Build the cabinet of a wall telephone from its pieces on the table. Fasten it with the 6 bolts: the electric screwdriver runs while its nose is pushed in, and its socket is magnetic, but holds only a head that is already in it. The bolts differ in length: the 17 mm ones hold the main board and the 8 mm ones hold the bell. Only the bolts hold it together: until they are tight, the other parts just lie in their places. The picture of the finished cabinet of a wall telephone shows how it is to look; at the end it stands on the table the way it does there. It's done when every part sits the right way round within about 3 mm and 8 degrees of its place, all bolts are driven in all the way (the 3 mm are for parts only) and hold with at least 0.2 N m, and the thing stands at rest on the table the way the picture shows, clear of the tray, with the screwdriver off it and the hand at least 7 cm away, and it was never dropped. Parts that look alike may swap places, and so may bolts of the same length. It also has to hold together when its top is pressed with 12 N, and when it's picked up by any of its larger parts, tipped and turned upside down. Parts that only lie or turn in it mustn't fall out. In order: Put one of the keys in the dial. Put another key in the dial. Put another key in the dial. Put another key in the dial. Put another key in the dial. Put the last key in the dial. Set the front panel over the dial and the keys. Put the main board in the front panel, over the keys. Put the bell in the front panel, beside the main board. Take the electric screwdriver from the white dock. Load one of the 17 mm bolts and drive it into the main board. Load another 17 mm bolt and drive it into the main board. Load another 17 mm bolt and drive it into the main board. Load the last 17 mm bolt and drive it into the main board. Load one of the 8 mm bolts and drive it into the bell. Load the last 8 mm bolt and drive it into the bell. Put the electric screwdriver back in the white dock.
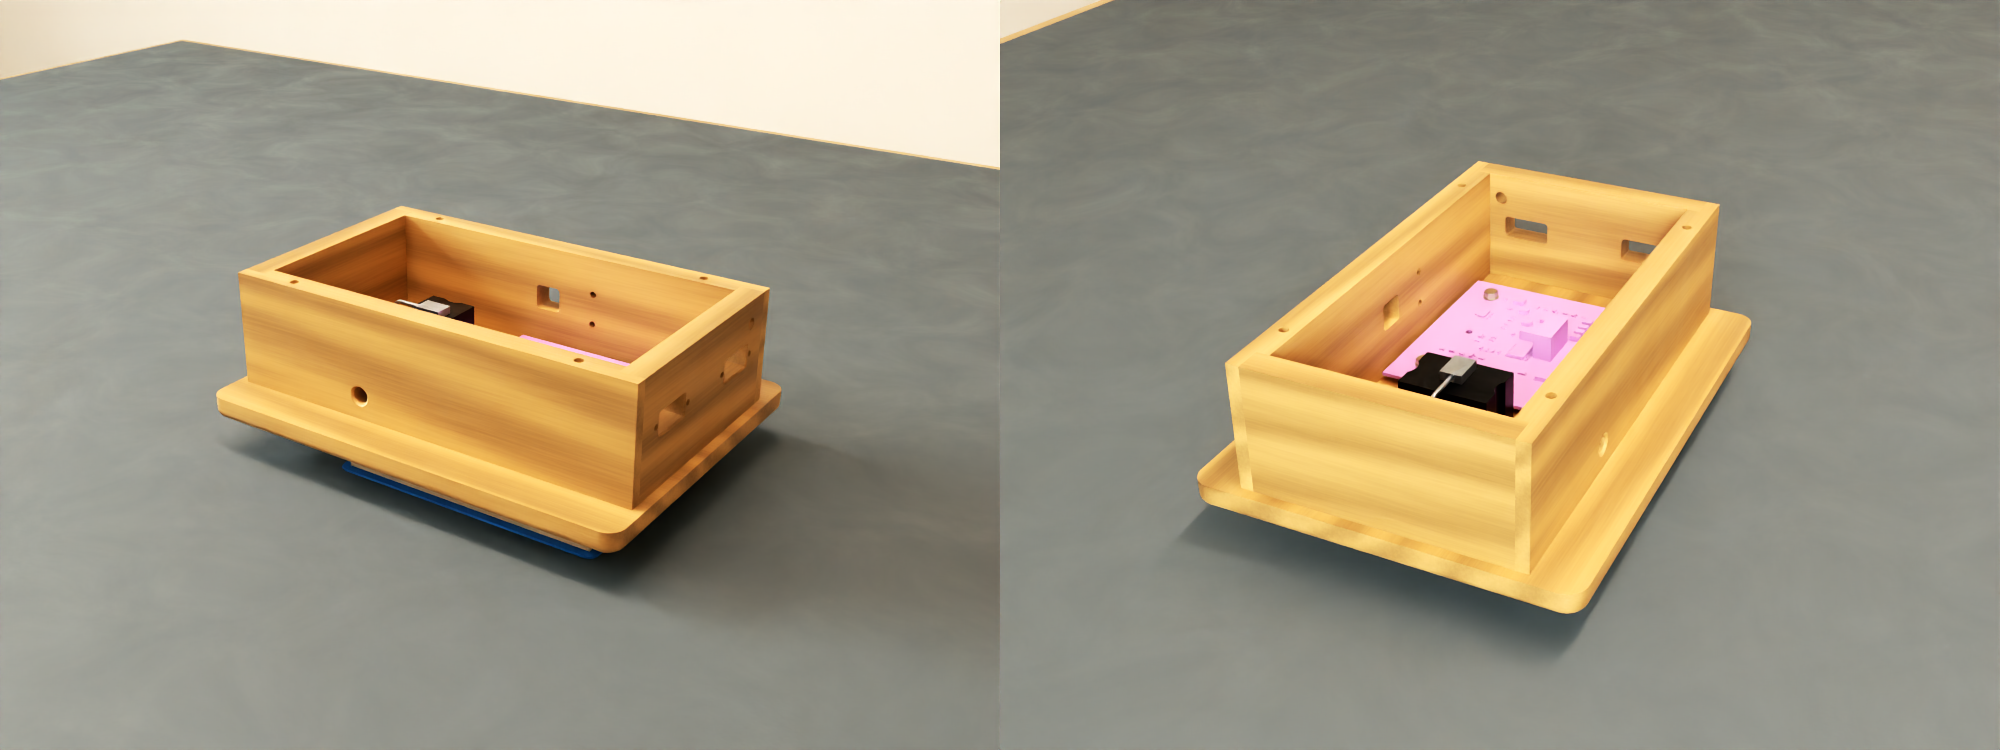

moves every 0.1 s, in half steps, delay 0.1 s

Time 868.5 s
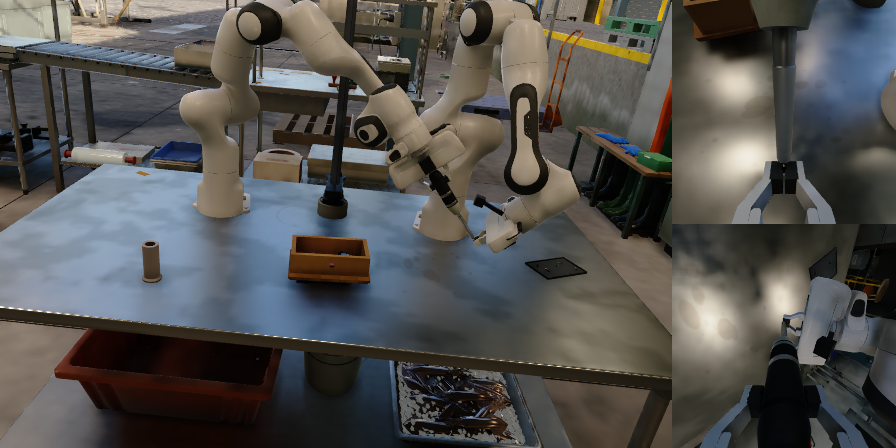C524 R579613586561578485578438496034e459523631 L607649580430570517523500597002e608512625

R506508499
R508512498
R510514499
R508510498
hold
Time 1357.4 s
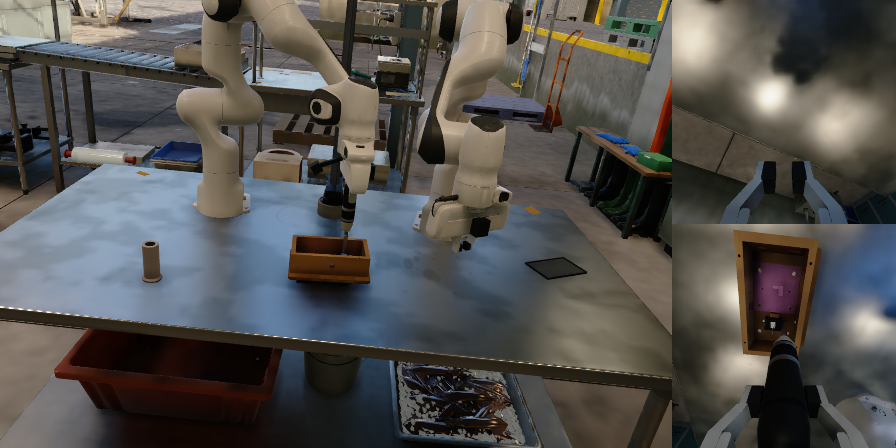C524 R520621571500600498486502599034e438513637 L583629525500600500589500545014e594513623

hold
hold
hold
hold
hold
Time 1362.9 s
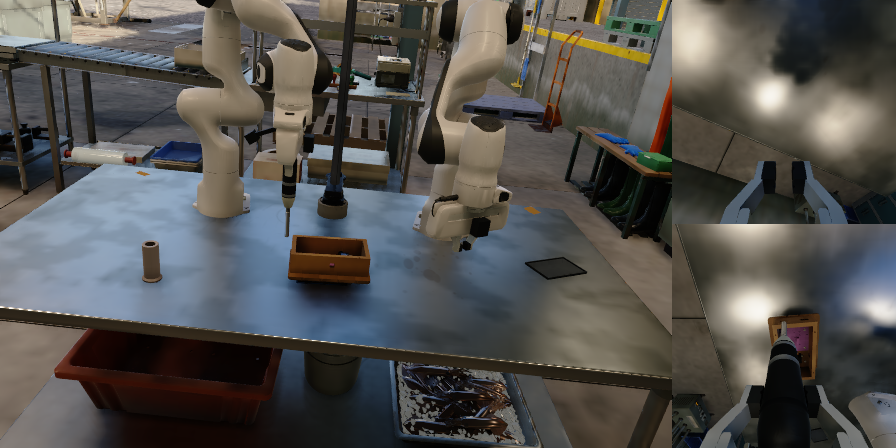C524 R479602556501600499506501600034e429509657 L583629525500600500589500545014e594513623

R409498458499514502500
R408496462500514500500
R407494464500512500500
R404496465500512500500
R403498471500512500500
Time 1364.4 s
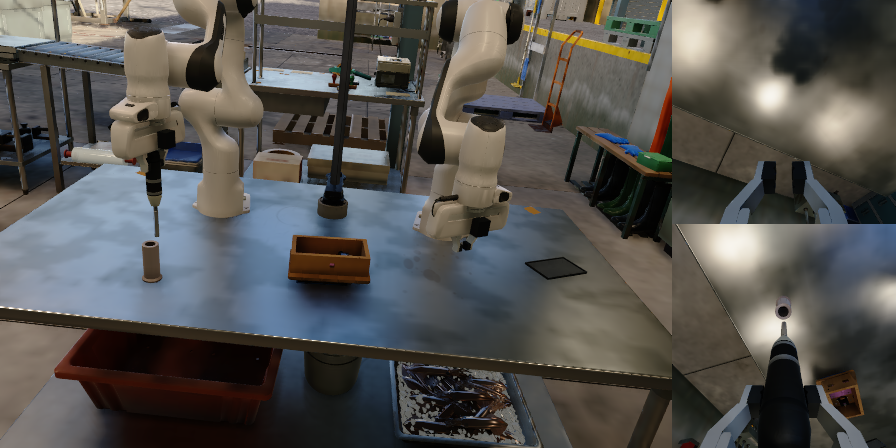C524 R405602541501600499538500593034e420508653 L583629525500600500589500545014e594513623

R486510501
R496506500
hold
hold
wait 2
R500498500501500498500
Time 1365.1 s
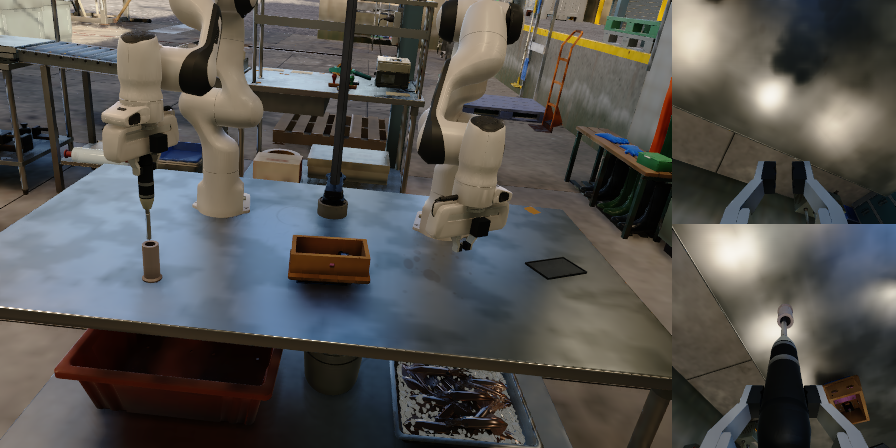C524 R402604542500600500540500592034e420508652 L583629525500600500589500545014e594513623

hold
hold
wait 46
R500500500
R500506500
R499516502
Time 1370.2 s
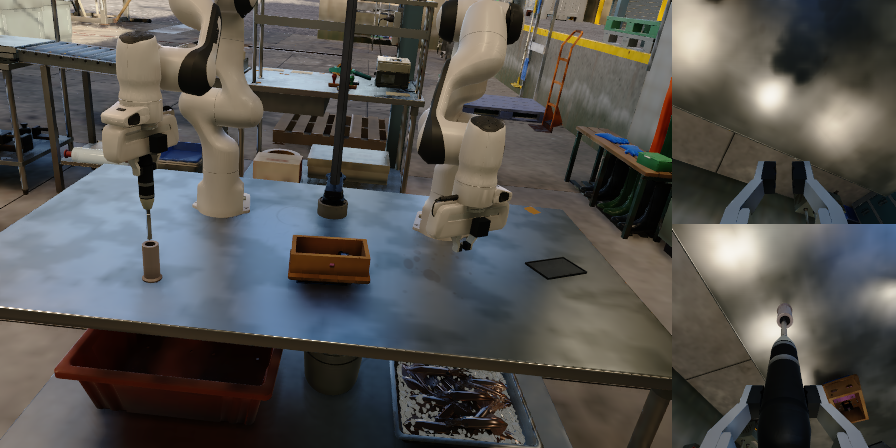C524 R402604542501600500540500592034e420508652 L583629525500600500589500545014e594513623

R498528503
R498536503
R498544503
R499550502
R501554503
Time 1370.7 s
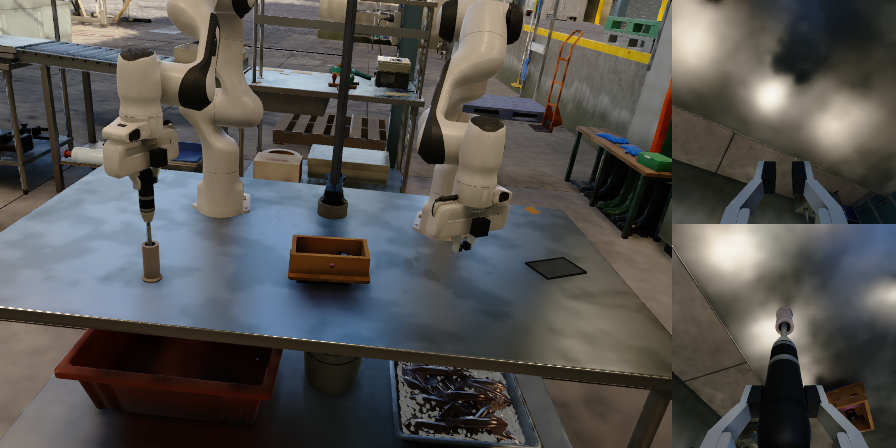C524 R401614542501600500540500592034e419509648 L583629525500600500589500545014e594513623

R502552501
R501544503
R499536502
R500526500
R500520500
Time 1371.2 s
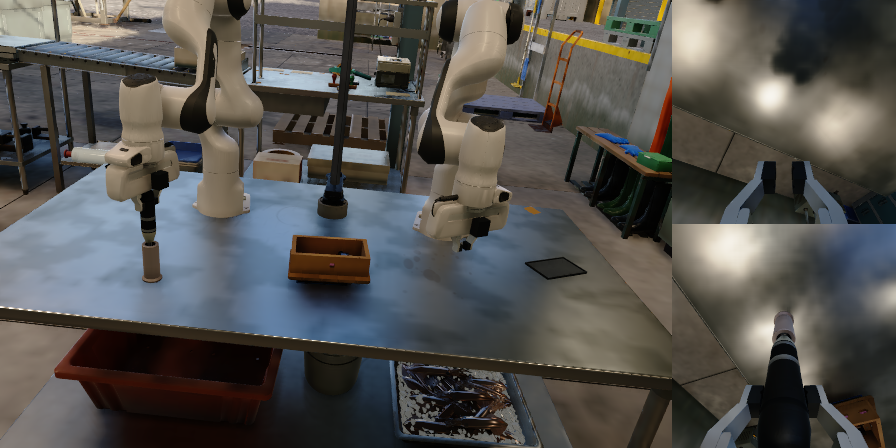C524 R401627543501600500540500592034e418510640 L583629525500600500589500545014e594513623

R500510500
R499506502
hold
hold
hold
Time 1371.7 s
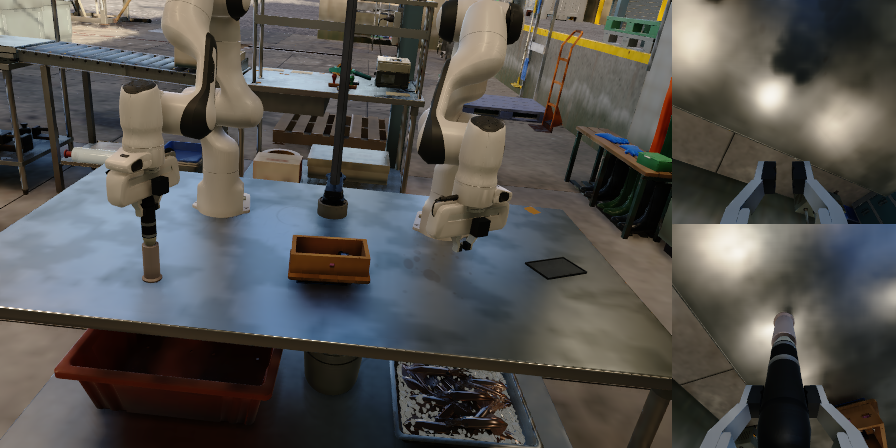C524 R401629542501600499539500592034e417511638 L583629525500600500589500545014e594513623

hold
hold
R499502502502500501524
hold
hold
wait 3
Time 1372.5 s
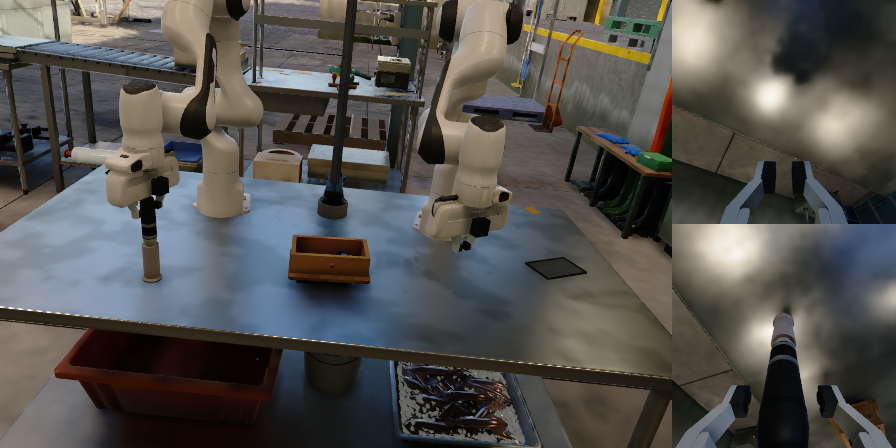C524 R401629543501600500540500592058e417511638 L583629525500600500589500545014e594513623

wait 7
R500498500
R499486502
R499472502
R500460500
R500454500
R500444500
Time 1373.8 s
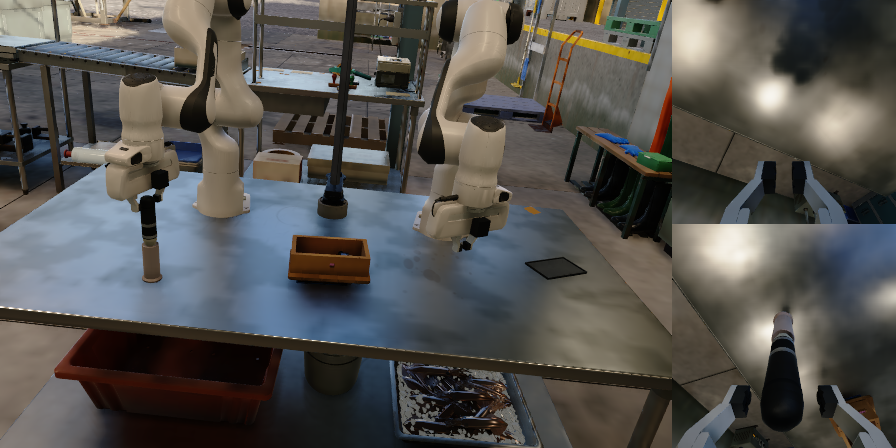C524 R401624543501600500540500592058e418510642 L583629525500600500589500545014e594513623

R500436500
R498434499
R498440499
R501450498
R501458498
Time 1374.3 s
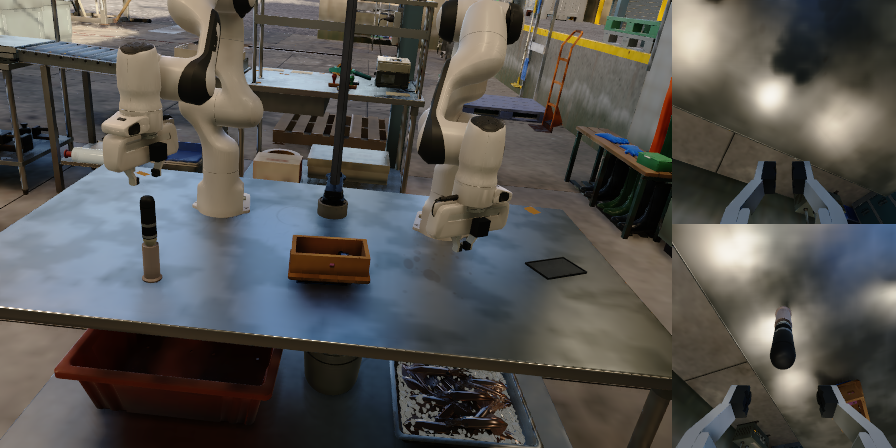C524 R401608543501600500539500592058e419508651 L583629525500600500589500545014e594513623

R501476498
hold
hold
R500500500
hold
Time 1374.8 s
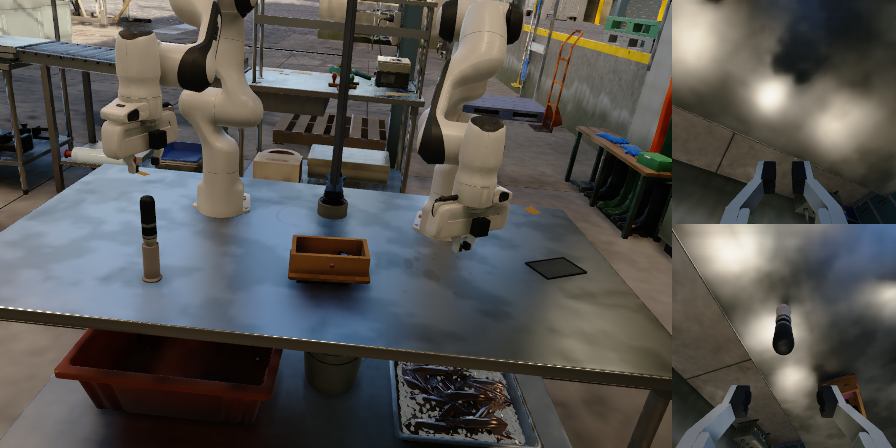C524 R401602543501600500540500592058e420508653 L583629525500600500589500545014e594513623

hold
hold
hold
hold
hold
